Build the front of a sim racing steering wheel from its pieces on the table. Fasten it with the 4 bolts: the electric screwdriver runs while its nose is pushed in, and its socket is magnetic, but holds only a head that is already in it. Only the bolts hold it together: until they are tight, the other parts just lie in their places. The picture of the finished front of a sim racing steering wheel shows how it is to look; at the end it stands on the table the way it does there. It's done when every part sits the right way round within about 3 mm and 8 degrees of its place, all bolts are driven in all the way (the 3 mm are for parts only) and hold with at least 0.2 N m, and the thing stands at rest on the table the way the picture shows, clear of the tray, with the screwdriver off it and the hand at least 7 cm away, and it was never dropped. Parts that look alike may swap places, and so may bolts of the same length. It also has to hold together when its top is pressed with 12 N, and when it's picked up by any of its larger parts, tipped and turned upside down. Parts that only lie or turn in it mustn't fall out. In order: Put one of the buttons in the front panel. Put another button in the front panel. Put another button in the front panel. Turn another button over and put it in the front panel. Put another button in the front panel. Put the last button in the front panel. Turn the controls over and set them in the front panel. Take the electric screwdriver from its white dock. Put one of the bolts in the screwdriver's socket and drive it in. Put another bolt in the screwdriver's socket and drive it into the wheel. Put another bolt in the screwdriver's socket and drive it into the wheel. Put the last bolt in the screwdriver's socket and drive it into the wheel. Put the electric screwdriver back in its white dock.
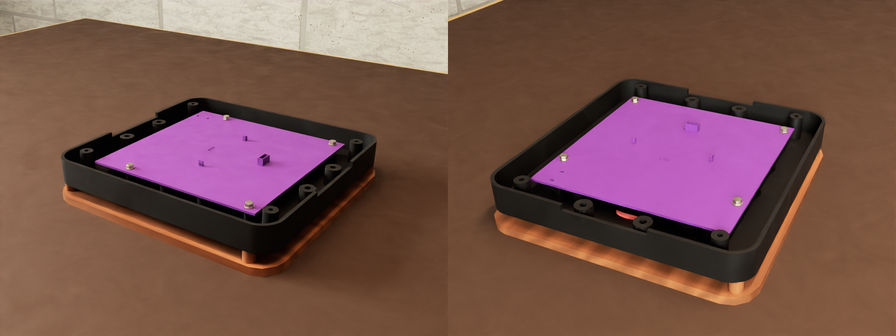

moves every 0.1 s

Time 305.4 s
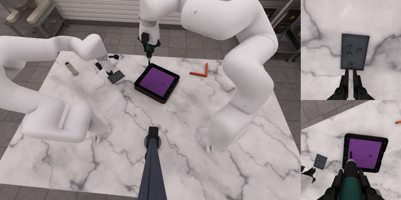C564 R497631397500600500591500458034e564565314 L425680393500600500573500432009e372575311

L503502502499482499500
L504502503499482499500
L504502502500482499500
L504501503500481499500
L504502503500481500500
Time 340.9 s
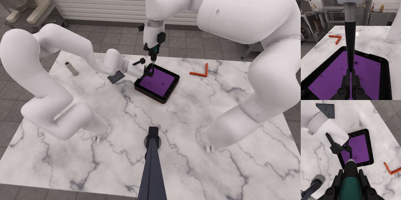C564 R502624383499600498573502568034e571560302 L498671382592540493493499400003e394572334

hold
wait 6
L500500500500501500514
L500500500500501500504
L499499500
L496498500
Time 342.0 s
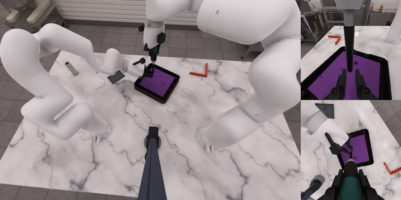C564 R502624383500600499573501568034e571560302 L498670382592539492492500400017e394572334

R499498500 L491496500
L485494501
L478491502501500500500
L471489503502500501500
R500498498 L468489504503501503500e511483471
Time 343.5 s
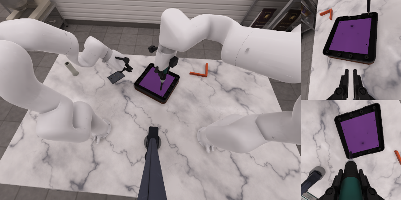C564 R515633354499600499573501568034e584557275 L462667390564577501468528410010e407558307

R505517490 L480503508509507514500
R502516494 L479503508509507515500
R501514497 L479503508509508515500
R500508499 L479504508508508515500
R501505500 L479503508508508515500
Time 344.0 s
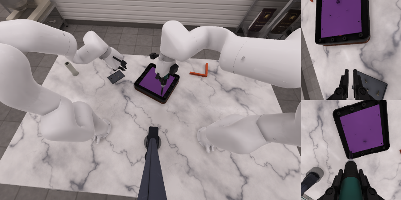C564 R518638352499600499573501568034e586556273 L452667394541591507447530421010e409556304

R500501500 L479503508507509515500
R500500500 L479504508506509515500
L480504508506509516500
L479504507506509516500
L479503507505509516500
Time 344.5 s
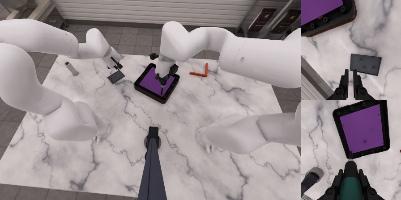C564 R516640352499600499573501568034e585557273 L439671398516598513428521434010e411557303

L478503508504509516500
L479503508504509516500
L479505507504509515500
L481510506503508513500
L485516505502506510500
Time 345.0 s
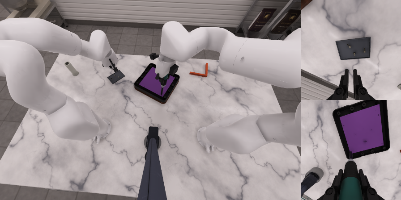C564 R516640352499600499573501568034e585557273 L429673402495598518416506446010e416557305

L491522503501504507500
L495526502501501504500
L497525501
L499521500500500501500
L499513501
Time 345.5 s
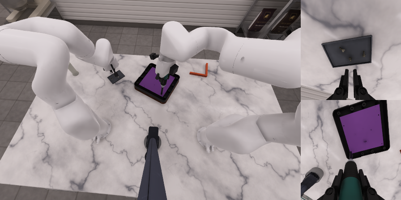C564 R516640352499600499573501568034e585557273 L427686403488597519414500449010e428559314

L501509500
L499505500
hold
L501500500
hold
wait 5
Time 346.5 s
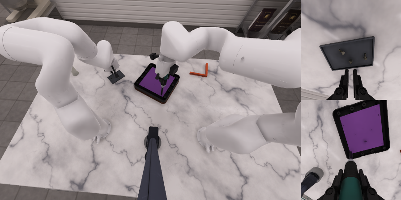C564 R516640352499600499573501568034e585557273 L427688403488597519414500449010e430560316

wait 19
L500501500
L500503499500499500500
L500504499500498500500
L500505500500497500500
L500506500
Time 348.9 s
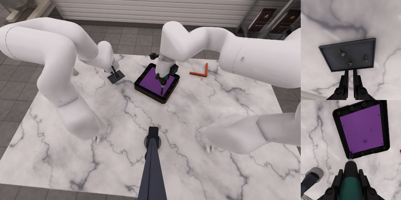C564 R516640352499600499573501568034e585557273 L427689403488597519415500447010e431561317

L500506500500498500500
L499505500
L500504501
L500505500
L500504500
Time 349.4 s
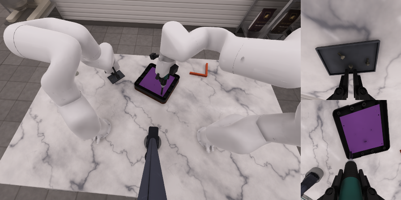C564 R516640352499600499573501568034e585557273 L427692403488597519416500445010e433562320

L500504500
L499503500
L500503500
hold
L500500500
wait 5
L500500500500500500495
L500500500500500500490
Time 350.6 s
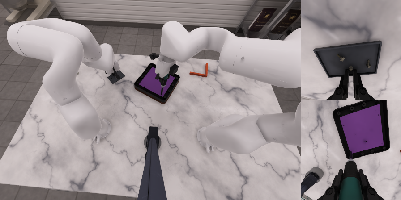C564 R516640352499600499573501568034e585557273 L427693403488597519416500446010e434562321

hold
hold
hold
hold
hold
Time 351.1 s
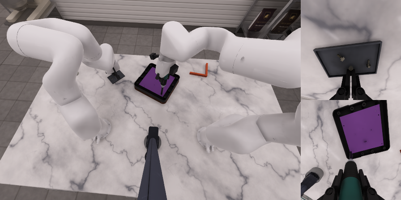C564 R516640352499600499573501568034e585557273 L427693403488597519416500446003e434562321

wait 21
R501499500
R502499500
R503500500
R503500500
R501501500
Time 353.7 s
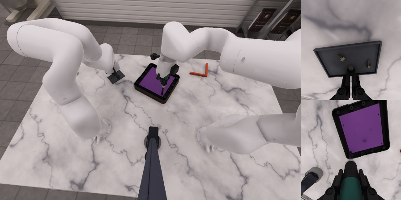C564 R517641352499600499573501568034e586557272 L427693403488597519416500446003e434562321

R500501500
hold
R500501500
R500501500
R501502499
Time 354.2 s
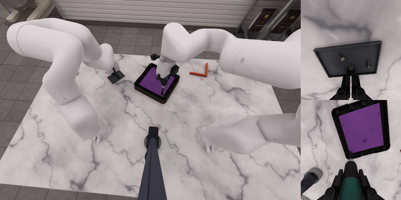C564 R518642352499600499573501568034e585557273 L427693403488597519416500446003e434562321

R500502500
R500502500
hold
hold
R500499500
hold
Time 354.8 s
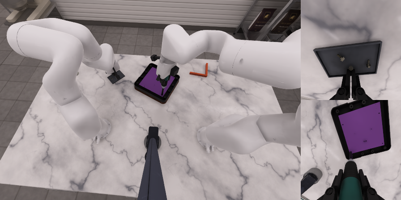C564 R518643352499600499573501568034e585557273 L427693403488597519416500446003e434562321

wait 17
R500500500
R500502500
R500505500
R500506500
R500507500
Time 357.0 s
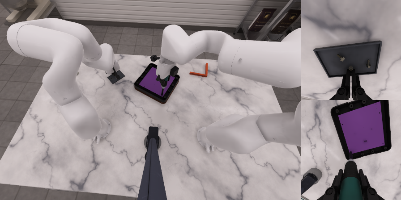C564 R517644352499600499573501568034e585557273 L427693403488597519416500446003e434562321

R501506499
R501505499
hold
R500506499
hold
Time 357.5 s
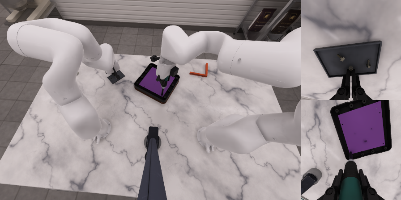C564 R517644352500600499573501568034e585557274 L427693403488597519416500446003e434562321

hold
R501505499
hold
R501506499
hold
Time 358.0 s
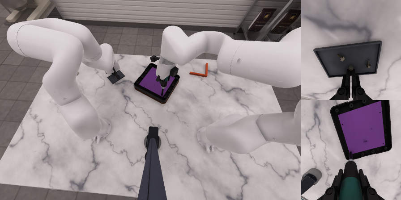C564 R517645352500600499573501568034e585557274 L427693403488597519416500446003e434562321

hold
hold
R501506499
hold
hold
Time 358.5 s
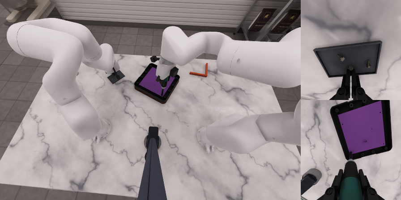C564 R517645352500600499573501568034e585557274 L427693403488597519416500446003e434562321

hold
hold
R501506499
hold
hold
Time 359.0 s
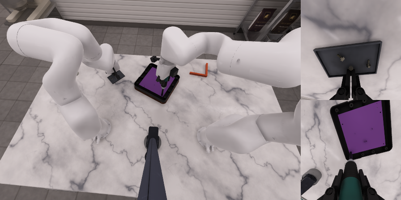C564 R517645352499600499573501568034e585557274 L427693403488597519416500446003e434562321

hold
R501506499
hold
hold
hold
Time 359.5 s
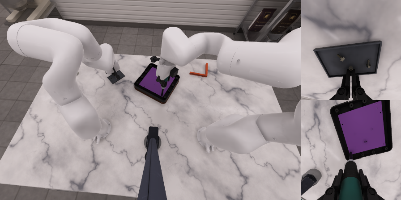C564 R517645352499600499573501568034e585557273 L427693403488597519416500446003e434562321

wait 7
R501504499 L500498500
R501503499 L500495500
R501500500 L500489500
R501497500 L500483500
R501491500 L499474500500500499500
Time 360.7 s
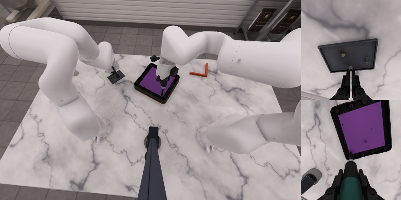C564 R517645352499600499573501568034e585557273 L427689403488597519416500446003e431560317

R501484499 L500467499
R500474500 L502467498499498498500
R500469502 L508471497499497496500
R497468509500502500500 L514478496498495492500
R493469515500503500500 L521485494497494489500
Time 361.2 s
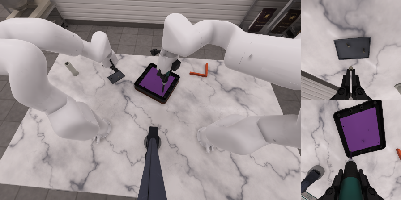C564 R518631353499600500574501568034e587556272 L431672402494598518419506442003e417556305

R488474524499505499500 L526493492497493487500
R483478532500507499500 L528497493497492486500
R480483539500509499500 L528500491496491485500
R479486539500509500500 L529500492495491485500
R481488536500508500500 L528500492495491485500
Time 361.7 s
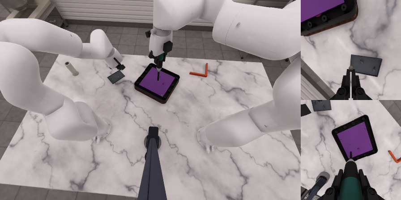C564 R508622370500600499582500558034e578557289 L444672397517598512432520430003e413557304

R485491530500507500500 L529499492495491485500
R488492521501505501500 L528499491494491485500
R492494514501503501500 L528499491494492485500e498501504
R496497506 L527500492493492485500
L527500492493492485500
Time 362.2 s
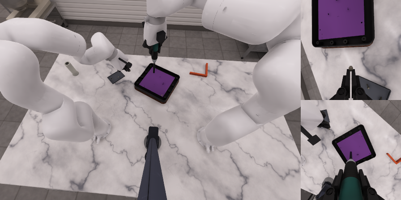C564 R503619380500600499586501551034e573559300 L459672393541591507451528417003e414557306

L530500491492492486500
L528499492492492486500
R500499500 L529498491491492486500
L527498492491492486500
L528499491491493486500
